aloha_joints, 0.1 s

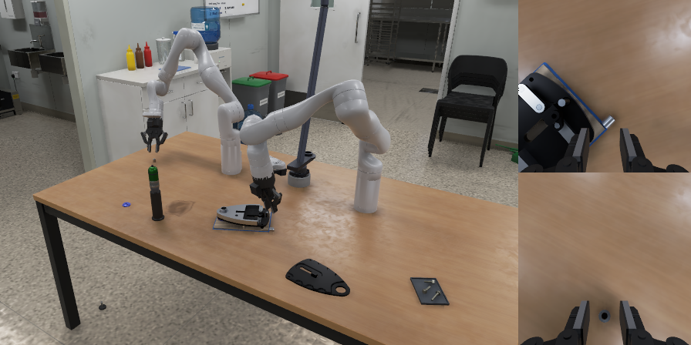R joints -107 47 -18 99 -19 57 135, 170 -721 75, 49 29 -82, 50 -87 0, 28. L joints -3 57 -64 91 41 76 127, 412 97 107, -26 7 -96, 28 96 0, 28. Camera 1561 783 844, -77 -49 -42, -54 84 0
[-0.051, 0.998, -1.116, 1.591, 0.723, 1.333, 2.223, 0.33, -1.861, 0.817, -0.317, 1.726, -0.334, 0.989, 2.361, 0.33]

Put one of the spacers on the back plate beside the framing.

[-0.057, 0.970, -1.160, 1.667, 0.811, 1.301, 2.349, 0.33, -1.861, 0.817, -0.317, 1.726, -0.334, 0.989, 2.360, 0.33]
